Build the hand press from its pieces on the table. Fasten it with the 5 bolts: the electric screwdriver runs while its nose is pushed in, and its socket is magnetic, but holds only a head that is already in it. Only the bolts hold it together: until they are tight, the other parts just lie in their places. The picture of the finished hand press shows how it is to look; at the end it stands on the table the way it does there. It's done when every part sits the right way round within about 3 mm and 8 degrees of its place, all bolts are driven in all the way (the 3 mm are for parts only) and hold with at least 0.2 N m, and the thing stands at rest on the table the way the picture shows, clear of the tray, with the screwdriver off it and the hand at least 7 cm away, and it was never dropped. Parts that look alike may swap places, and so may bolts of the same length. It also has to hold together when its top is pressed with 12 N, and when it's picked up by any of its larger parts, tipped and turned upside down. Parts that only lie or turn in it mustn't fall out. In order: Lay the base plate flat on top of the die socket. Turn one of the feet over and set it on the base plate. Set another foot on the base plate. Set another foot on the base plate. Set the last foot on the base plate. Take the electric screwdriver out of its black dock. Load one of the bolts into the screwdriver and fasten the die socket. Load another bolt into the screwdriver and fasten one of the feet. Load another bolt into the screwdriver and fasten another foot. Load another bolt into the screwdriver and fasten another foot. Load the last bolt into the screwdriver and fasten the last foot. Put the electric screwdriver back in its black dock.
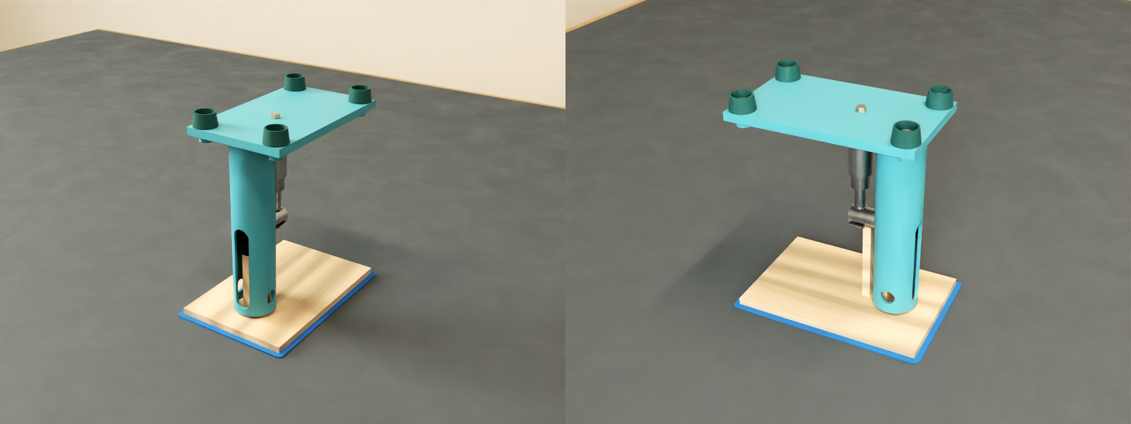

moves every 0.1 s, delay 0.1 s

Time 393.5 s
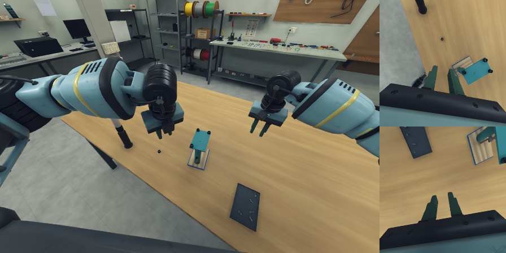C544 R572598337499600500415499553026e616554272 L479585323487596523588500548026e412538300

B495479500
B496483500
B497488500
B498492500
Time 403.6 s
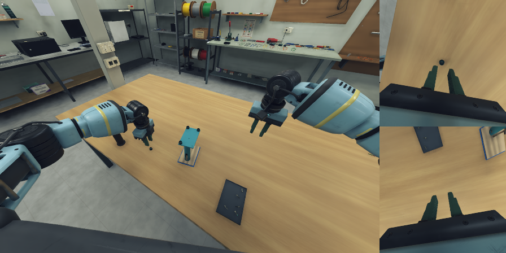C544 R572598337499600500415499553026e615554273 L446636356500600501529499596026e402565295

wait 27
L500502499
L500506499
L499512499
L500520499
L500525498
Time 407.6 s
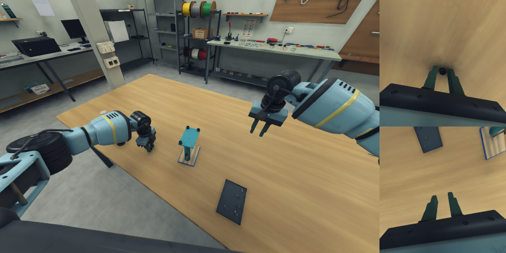C544 R572598337499600500415499553026e615554273 L446649355500600501529499596026e405571294

hold
hold
hold
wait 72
L500498500
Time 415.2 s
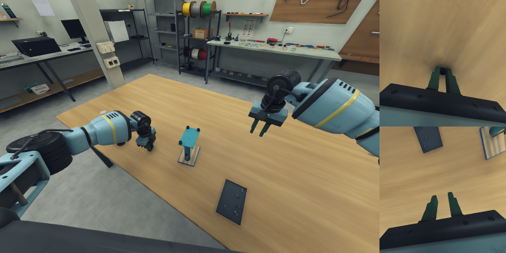C544 R572598337499600500415499553026e615554273 L446649355500600501529499596015e405571294

L501496500
L504492500
L508488499500502500500
L514483499500503499500
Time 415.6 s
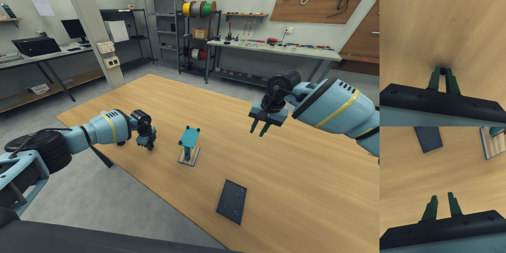C544 R572598337499600500415499553026e615554273 L448646355500600501530499596015e405570295

L520478498500504499500
L526473497500506499500e506486507
L531470496500508498500
L534467495500509498500
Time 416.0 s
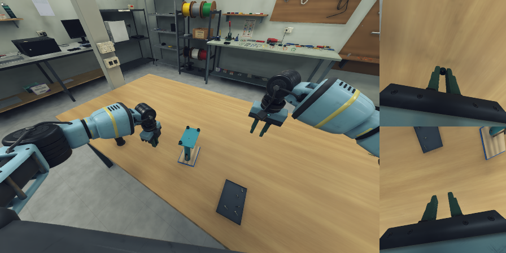C544 R572598337499600500415499553026e615554273 L459635354503600501538498593015e407564297

L537464492500509498500
L539463491500510499500
L539464490500510499500
L540467489500511499500
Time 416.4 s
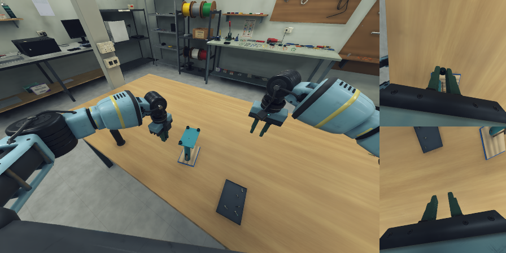C544 R572597337499600500415499553026e615553273 L475619350505600501551497586015e414558301

L540472486500512500500
L539478483500513501500
L537485479500513501500
L535491478500513502500
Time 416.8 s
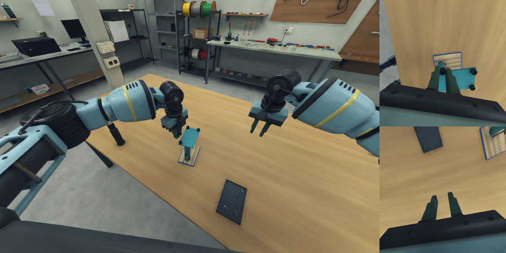C544 R572597337499600500415499553026e615553273 L492609343504600500566497575015e424554304

L531496479500512502500
L525500482500510502500
L518504485500508501500
L512504489500505501500
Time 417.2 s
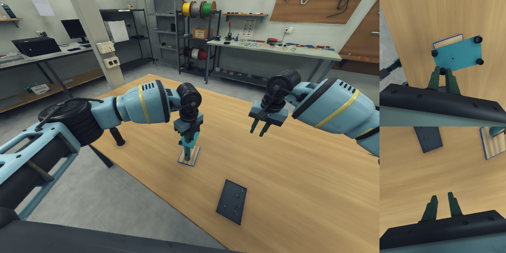C544 R572597337499600500415499553026e615554273 L503609335501600500577499563015e432553305

L506504494500503501500
L503503498
L501502499
hold
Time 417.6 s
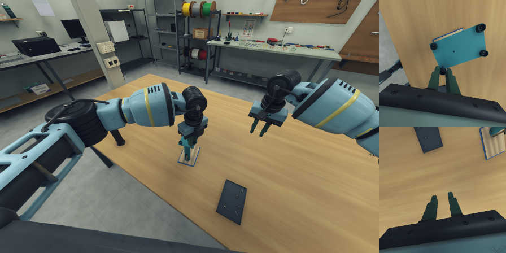C544 R572597337499600500415499553026e615553273 L505610333500600500579500561015e434554305

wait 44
L500501500
L499504501
L499507501
L498508501
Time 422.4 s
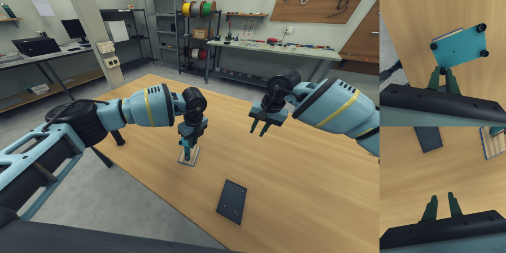C544 R572597337499600500415499553026e615554273 L505611333500600500579500561015e433555305

L499507501
L499506501
L500504500
hold
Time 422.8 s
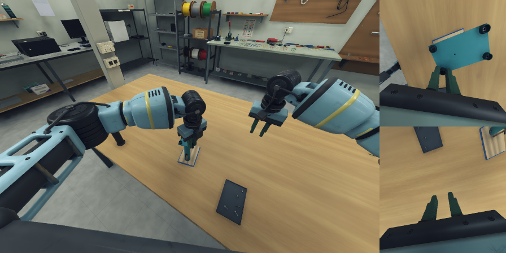C544 R572597337499600500415499553026e615554273 L505614333500600500579500561015e433556304

L500501499
hold
hold
hold
hold
hold
hold
hold
hold
hold
L500501500
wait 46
L500500499
L500499499
L500499498
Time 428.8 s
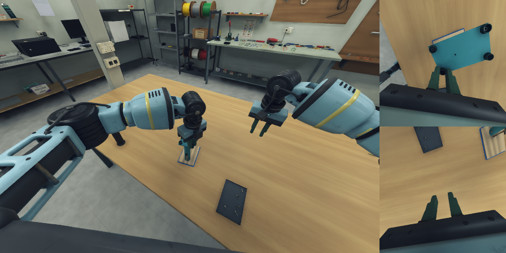C544 R572597337499600500415499553026e615554273 L505614333500600500579500561015e433556304

hold
hold
L500501500
hold
